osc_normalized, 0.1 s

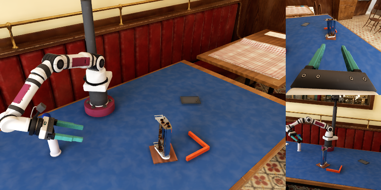R 50 -447 198, 89 27 -37, 27 -96 -4, 55. Camera 354 -1134 804, -8 85 -52, 100 9 0

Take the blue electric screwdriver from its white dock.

[-0.142, -0.030, -0.016, -0.026, 0.024, -0.058, -0.38]
